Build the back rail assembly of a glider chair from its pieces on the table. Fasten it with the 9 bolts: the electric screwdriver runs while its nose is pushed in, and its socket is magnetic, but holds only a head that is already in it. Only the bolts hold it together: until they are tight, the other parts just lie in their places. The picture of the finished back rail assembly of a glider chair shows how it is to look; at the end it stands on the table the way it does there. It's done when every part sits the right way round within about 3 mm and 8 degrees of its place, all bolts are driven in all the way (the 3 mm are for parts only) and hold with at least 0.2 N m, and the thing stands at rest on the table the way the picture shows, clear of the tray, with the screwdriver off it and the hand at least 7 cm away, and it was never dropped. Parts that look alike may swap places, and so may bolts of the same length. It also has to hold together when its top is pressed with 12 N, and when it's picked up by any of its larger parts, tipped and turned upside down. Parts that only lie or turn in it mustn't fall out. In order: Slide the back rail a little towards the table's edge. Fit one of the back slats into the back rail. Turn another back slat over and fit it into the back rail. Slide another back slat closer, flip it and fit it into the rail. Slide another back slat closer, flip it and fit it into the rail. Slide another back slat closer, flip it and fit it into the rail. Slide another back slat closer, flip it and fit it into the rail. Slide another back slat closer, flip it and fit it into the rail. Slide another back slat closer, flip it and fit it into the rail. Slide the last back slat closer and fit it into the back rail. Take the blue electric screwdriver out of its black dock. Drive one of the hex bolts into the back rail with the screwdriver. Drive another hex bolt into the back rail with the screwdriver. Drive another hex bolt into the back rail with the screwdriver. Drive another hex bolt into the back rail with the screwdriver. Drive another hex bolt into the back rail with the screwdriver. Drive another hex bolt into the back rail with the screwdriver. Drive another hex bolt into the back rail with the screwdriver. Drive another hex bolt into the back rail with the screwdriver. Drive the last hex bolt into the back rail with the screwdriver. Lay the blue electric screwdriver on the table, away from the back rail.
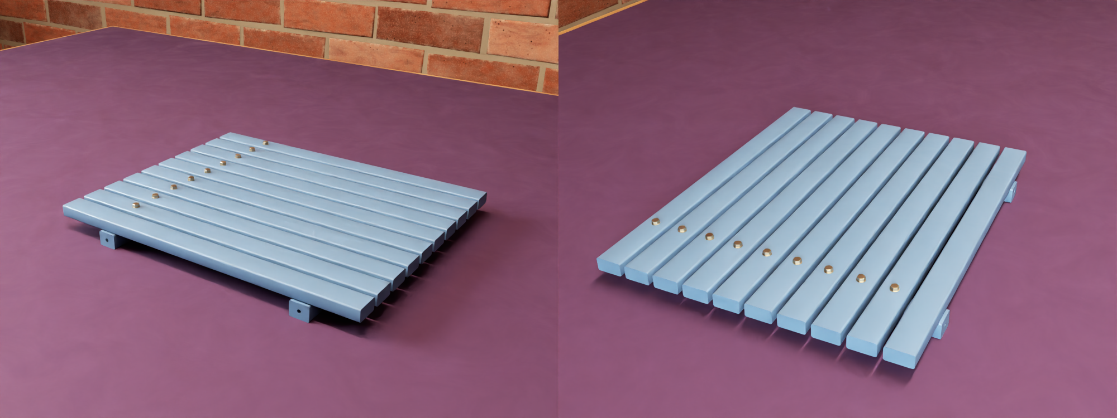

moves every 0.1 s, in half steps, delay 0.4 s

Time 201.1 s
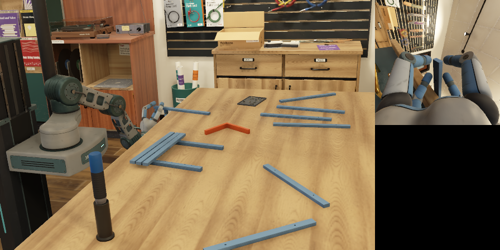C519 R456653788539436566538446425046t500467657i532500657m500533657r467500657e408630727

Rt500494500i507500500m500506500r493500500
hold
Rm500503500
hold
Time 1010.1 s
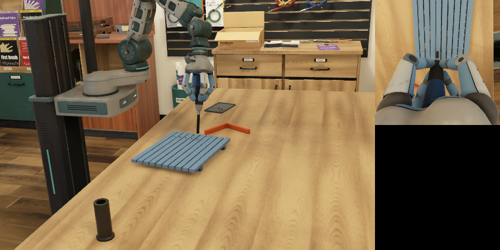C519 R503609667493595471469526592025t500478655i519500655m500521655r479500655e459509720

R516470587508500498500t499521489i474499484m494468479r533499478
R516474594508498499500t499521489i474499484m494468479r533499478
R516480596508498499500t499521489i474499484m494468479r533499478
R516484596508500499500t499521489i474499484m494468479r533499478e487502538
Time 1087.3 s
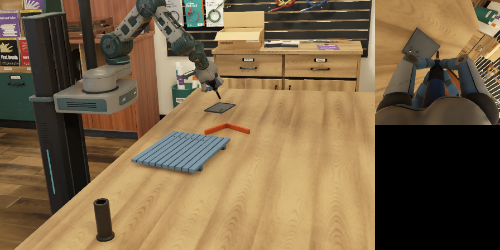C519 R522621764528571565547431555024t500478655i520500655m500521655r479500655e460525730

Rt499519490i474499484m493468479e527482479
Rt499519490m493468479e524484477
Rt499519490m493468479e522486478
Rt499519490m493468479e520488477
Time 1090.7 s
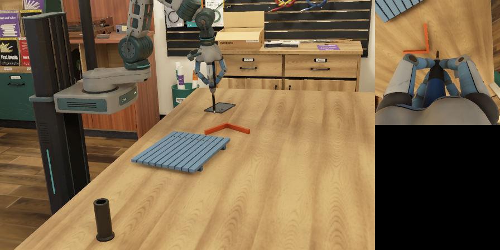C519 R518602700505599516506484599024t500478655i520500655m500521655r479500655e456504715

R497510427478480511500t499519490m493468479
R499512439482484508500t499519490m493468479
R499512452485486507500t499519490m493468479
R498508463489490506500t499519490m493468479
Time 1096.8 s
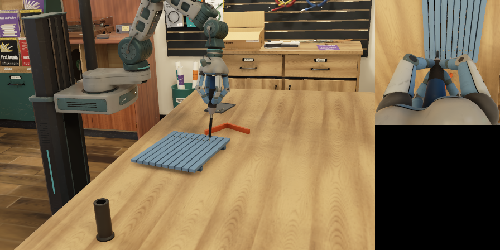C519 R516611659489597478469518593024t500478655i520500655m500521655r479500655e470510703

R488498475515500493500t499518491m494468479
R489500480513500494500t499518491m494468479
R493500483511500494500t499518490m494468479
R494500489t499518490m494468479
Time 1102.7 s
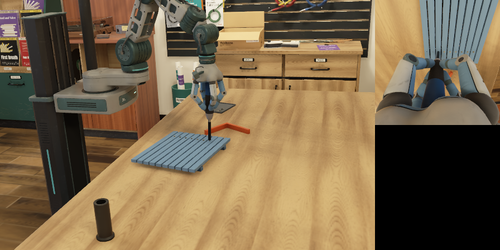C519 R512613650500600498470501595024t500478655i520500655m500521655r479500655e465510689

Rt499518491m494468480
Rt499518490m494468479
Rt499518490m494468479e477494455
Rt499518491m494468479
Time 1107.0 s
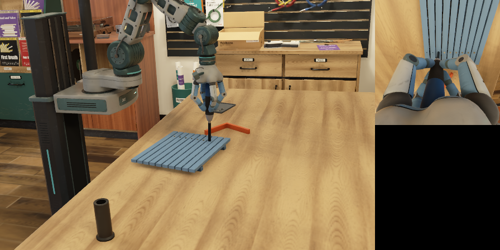C519 R513615651499600495470505595024t500478655i520500655m500521655r479500655e460509682

R503500510492500502500t499519490m494468480r533500477
R502498506494500502500t499519490m494468480
R501496504t499519490m494468480
R501494504t499519490m494468480r534500477
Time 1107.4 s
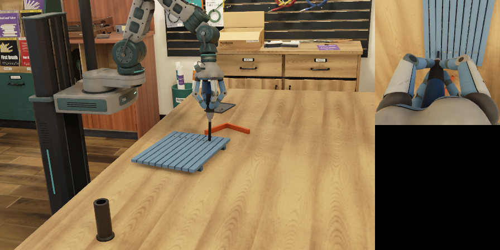C519 R513615658497597474469524592024t500478655i520500655m500521655r479500655e463508694

R501490502t499519490m494468480
R501484502t499519490m494468480
R501476502t499519490m494468480
R499474503t499519490m494468480
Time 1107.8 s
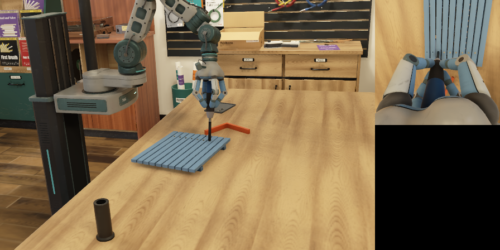C519 R514615660495595470469527591024t500478655i520500655m500521655r479500655e464508697

R501480508499506498500t499519490m494468479
R503482516501514496500t499519490m494468479
R504482526501524491500t499519490m494468479
R505478534501532489500t499519490m494468479
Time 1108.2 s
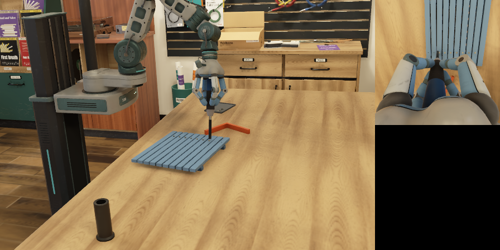C519 R514612660496595470469528591024t500478655i520500655m500521655r479500655e463507697

R505474547503540489500t499519490m494468479
R508472556504548486500t499519490m494468479
R508474565503556484500t499519490m494468479
R508476571505562482500t499519490m494468479
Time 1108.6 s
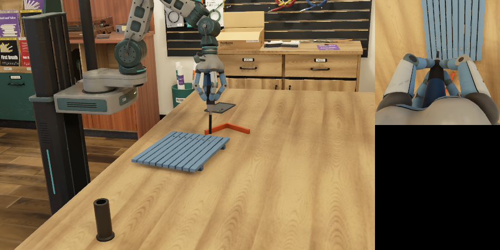C519 R514608663496595470479528594024t500478655i520500655m500521655r479500655e461506699

R512478576505566482500t499519490m494468479
R512482576505566484500t499519490m494468479
R514486575505568484500t499519490m494468480
R513488573505568484500t499519490m494468480
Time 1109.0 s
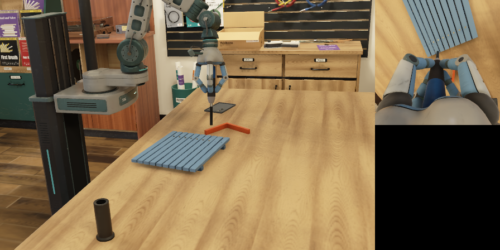C519 R516603674496596473515527595024t500478655i520500655m500521655r479500655e458505705

R511490574506568486500t499519490m494468479
R509494575506568486500t499519490m494468479
R511496574504568486500t499519490m494468479
R512496576505568488500t499519490m494468480
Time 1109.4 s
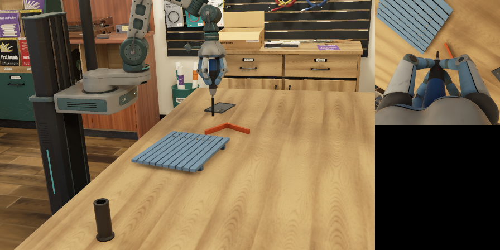C519 R518600691497598478561519577024t500478655i520500655m500521655r479500655e457504713

R512498576506568487500t499519490m494468479
R512502576506568487500t499519490m494468479
R509504575507568489500t499519490m494468479
R509506575506568492500t499519490m494468480
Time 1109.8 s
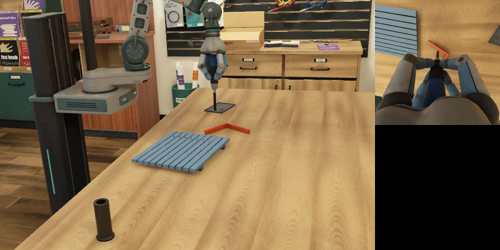C519 R521598706498598482592509539024t500478655i520500655m500521655r479500655e457504721

R511508574506568492500t499519490m494468480
R512512576506568492500t499519490m494468479
R514512575506568492500t499519490m494468479
R513516573506568492500t499519490m494468479
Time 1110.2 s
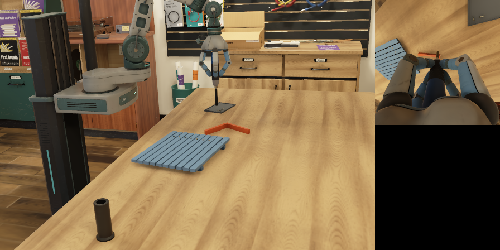C519 R523599723499599487600500490024t500478655i520500655m500521655r479500655e459505729

R513518573506568494500t499519490m494468479
R513520572506566494500t499519490m494468479
R513522565507560496500t499519490m494468479
R510524556505552496500t499519490m494468479
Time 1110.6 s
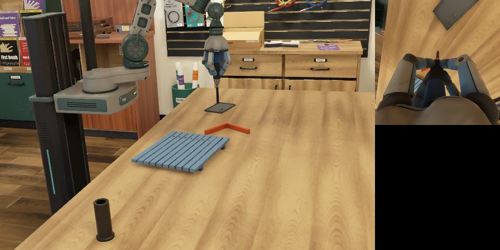C519 R526602739499600491583496444024t500478655i520500655m500521655r479500655e462507736

R508522546506542498500t499519490m494468479
R505520536504536499500t499519490m494468479
R505516528503528497500t499519490m494468480
R504512520501520497500t499519490m494468480
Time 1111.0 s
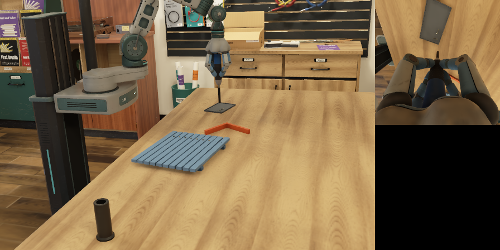C519 R529606754499600495548496412024t500478655i520500655m500521655r479500655e466509744

R501506515502514499500t499519490m494468479
R501504510502510499500t499519490m494468480
R502502506502506499500t499519490m494468480
R499500504502504499500t499519490m494468480
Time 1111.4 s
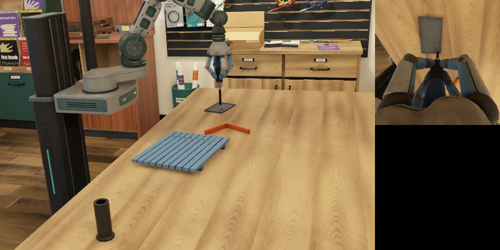C519 R530611762500600498522498402024t500478655i520500655m500521655r479500655e469512748

Rt499519490m494468480
Rt499519490m494468480
R500498500t499519490m494468480
Rt499519490m494468480
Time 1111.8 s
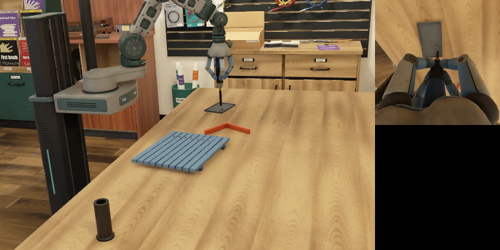C519 R531613765500600499514499401024t500478655i520500655m500521655r479500655e470513749

Rt499519490m494468480
Rt499519490m494468480
Rt499519490m494468480
Rt499519490m494468480
Rt499519490i472501482m494468480
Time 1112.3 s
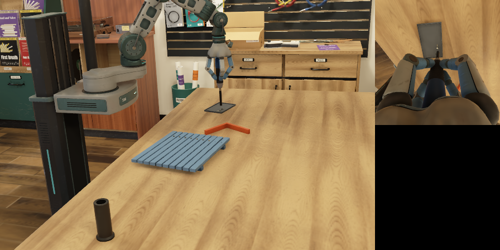C519 R531613765500600500513500401024t500478655i520500655m500521655r479500655e469513749

Rt499519490i472501482m494468480
Rt499519490i472501482m494468480
Rt499519490i472501482m494468480
Rt499519490i472501482m494468480
Rt499519490i472501482m494468480
Rt499519490i472501482m494468480
Rt499519490i472501482m494468480
Rt499519490i472501482m494468480r533501478
Rt499519490i472501482m494468480
Rt499519489m494468479r534501477
Rt499519490i472501482m494468479r534501477
Rt499519489m494468479
Rt499519490i472501482m494468479r533501478
Rt499519490i472501482m494468479r533501478
Rt499519490i472501482m494468479r533501478
Rt499519490i472501482m494468479r534501477
Rt499519490i472501482m494468479r534501477
Rt499519490i472501482m494468479
Rt499519490i472501482m494468479r533501478
Rt499519490i472501482m494468479r533501478
Rt499519490i472501482m494468479r533501478
Rt499519490i472501482m494468479r534501477
Rt499519490i472501482m494468479r534501477
Rt499519490i472501482m494468479r533501478
R501500502t499519490i472501482m494468479r533501478
R504508505t499519490i472501482m494468479r533501478
R505514509t499519490i472501482m494468479r534501477
R505516509t499519490i472501482m494468479r534501477
R504510507t499519490i472501482m494468479r533501478
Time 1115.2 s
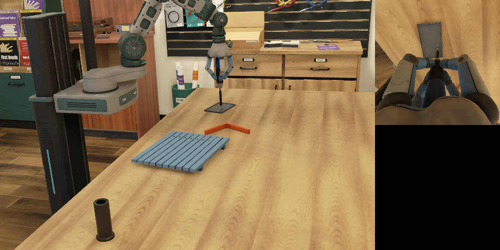C519 R531613765500600500513500401024t500478655i520500655m500521655r479500655e469513749

R503506503t499519490i472501482m494468479r533501478
R501504502t499519490i472501482m494468479r533501478
R500504500t499519490i472501481m495468479r534501477
R497504499t499519490i472501481m495468479r534501477
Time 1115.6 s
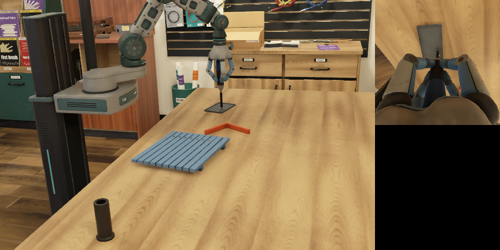C519 R532616767500600500513500401024t500478655i520500655m500521655r479500655e471514750

R499506498t499519490i472501482m495468479r533501478
R498504501t499519490i472501482m495468479r533501478
R498502507500498500500t499519490i472501482m495468479r532501479
R497502511500496500500t499519490i472501482m495468479r533501478
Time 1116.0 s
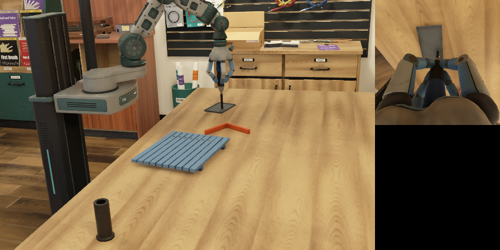C519 R532618767500600500513500401024t500478655i520500655m500521655r479500655e472515751

R498502513500494500500t499519490i472501482m495468479r533501478
R499502515500492500500t499519490i472501482m495468480r533501478
R497502518501492502500t499519490i472501482m495468480r533501478
R497502518501494502500t499519489i472501481m495468479r533501478
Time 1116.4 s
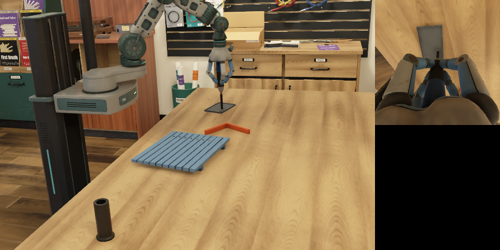C519 R532618768500600500514500401024t500478655i520500655m500521655r479500655e472515751

R497502518500492500500t499519490i472501482m495468480r533501478
R495502518500492500500t499519490i472501482m495468480r533501478
R496502520502492499500t499519490i472501482m495468480r533501478
R496502520503492501500t499519490i472501482m495468480r533501478
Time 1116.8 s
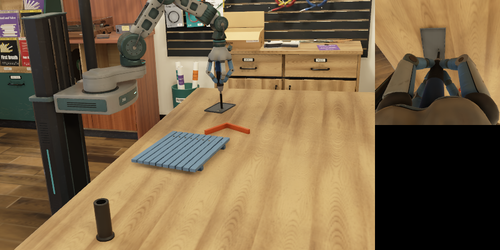C519 R531618771500600499519499402024t500478655i520500655m500521655r479500655e473516753

R496502520503492501500t499519490i472501482m495468480r533501478
R496502520500492500500t499519490i472501482m495468480r533501478
R497502522500490500500t499519490i472501482m495469480r533501478
R497502522503490501500t499519490i472501482m495468480r533501478
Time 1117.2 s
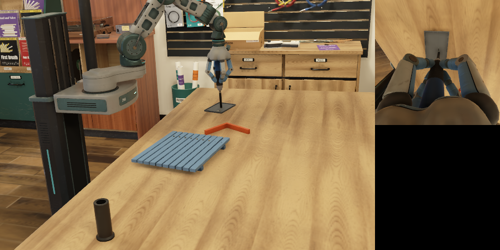C519 R531618775500600499524499403024t500478655i520500655m500521655r479500655e472516755

R499502521503492501500t499519489i472501481m495468479r533501478
R498502520502492499500t499519489i472501481m495468479r533501478
R497502522500490500500t499519490i472501482m495468480
R496502520500490500500t499519489i472501481m495469480r532501478
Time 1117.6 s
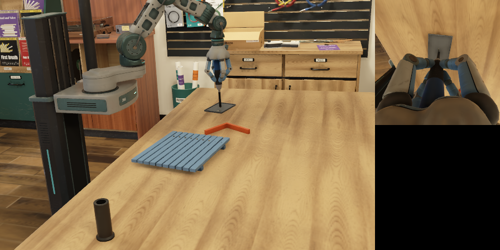C519 R530618779500600499530499405024t500478655i520500655m500521655r479500655e472517757

R498502520503492501500t499519490i472501482m495468480
R497502518503494501500t499520489i472501481m495468480r533501478
R497502518502492499500t499520490i472501482m495468480r533501478
R497502516500492500500t499520489i472501481m495469480r533501478
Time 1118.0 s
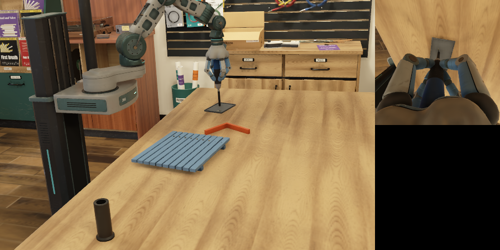C519 R529618784500600498537498407024t500478655i520500655m500521655r479500655e472517759

R497502516501494502500t499520489i472501481m495469480r532501478
R499502515503494501500t499520489i472501481m495468480r533501478
R498502513502494499500t499520489i472501482m495468480r533501478
R497500511t499520489i472501482m495469480r533501478
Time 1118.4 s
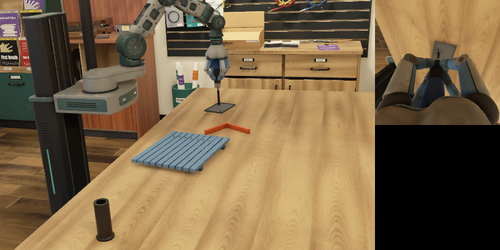C519 R529618787501600499542499409024t500478655i520500655m500521655r479500655e472518761

Rt499520489i472501481m495469480r532501478
R501502502503498501500t499520489i472501482m495468480r533501478
Rt499520489i472501482m495468480r533501478
Rt499520489i472501482m495468480r533501478
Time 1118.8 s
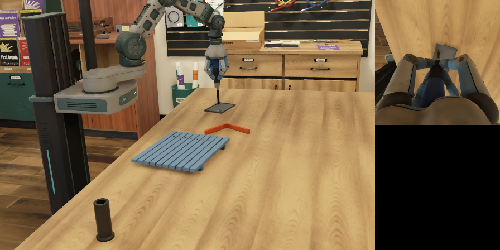C519 R529618790500600499545499411024t500478655i520500655m500521655r479500655e472518762

R500502500500500500500t499520489i472501481m495468480r533501478
Rt499520489i472501481m495468480r533501478
Rt499520489i472501481m495468480r533501478
Rt499520489m495468480r533501478
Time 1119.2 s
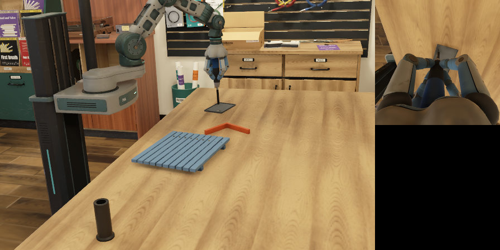C519 R529618791500600499546499411024t500478655i520500655m500521655r479500655e472519762

Rt499520489m495468480r533501478
R498502501500504500500t499520489m495468480r533501478
R498502501500518500500t499520489m495468480r533501478
R497500503502528499500t499520489i472501482m495468480r533501478
R498498501t499520489i472501482m495468480r533501478
R500494500501506502500t499520489i472501482m495468480r533501478
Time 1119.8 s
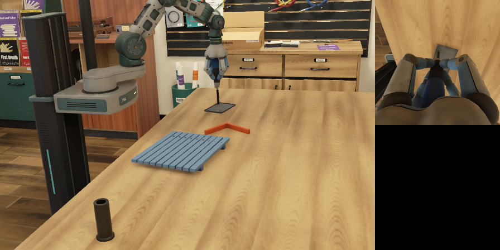C519 R528618791500600499546499411024t500478655i520500655m500521655r479500655e472519763

R500488500t499520489i472501482m495468480r533501478
R501486496502500499500t499519490i472501482m495468480r533501478
R496486487507500496500t499520490i472501482m495468480r533501478
R492490475515500493500t499520490i472501482m495468480r533501478
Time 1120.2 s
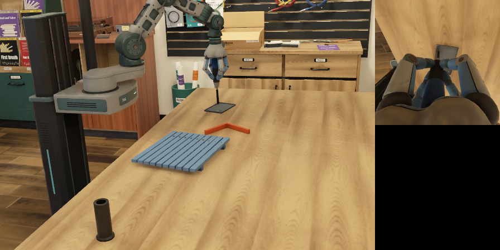C519 R528618791500600499534499406024t500478655i520500655m500521655r479500655e471518763

R486492463522500491500t499520490i472501482m495468480r533501478
R480494452530498488500t499520490i472501482m495468480r533501478e464464442
R475498443537498486500t499520489i472501482m495468479r533501478
R470504434544498481500t499520489i472501482m495468479r533501478
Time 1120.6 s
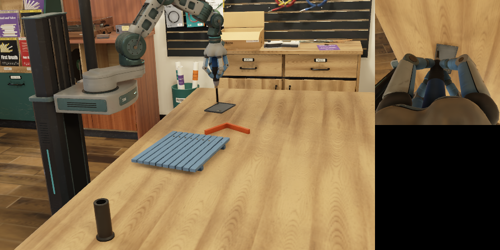C519 R528616790502600502534502406024t500478655i520500655m500521655r479500655e470517761

R467516423552498479500t499519489i472501482m495468479r533501478
R466528421558498477500t499519490i472501482m495468480r533501478
R467538424560498476500t499519490i472501482m495468480r533501478
R472544431555498476500t499519490i472501482m495468480r533501478
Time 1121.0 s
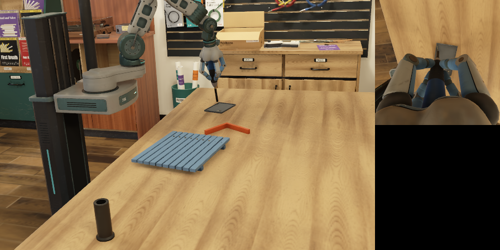C519 R524616780511596525536520409024t500478655i520500655m500521655r479500655e463510749

R476546440550498478500t499519490i472501482m495468479r533501478
R480546452543500482500t499519490i472501482m495468479r533501478
R484542465535500484500t499519490i472501482m495468479r533501479
R488536475527500487500t499519490i472501482m495468479r532501479
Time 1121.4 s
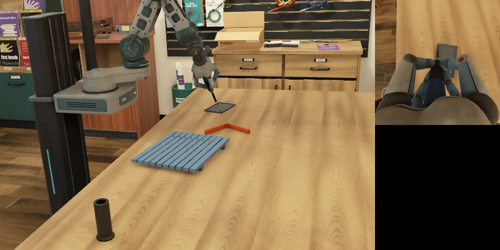C519 R517622766525576561543547423024t500478655i520500655m500521655r479500655e469510725

R490530482520498491500t499519490i472501482m495468479r533501478
R491522486515498495500t499519490i472501482m495468479r534501477
R494516489511500496500t499519490i472501482m495468479r534501477
R496512493508500498500t499519490i472501482m495467479r534501478
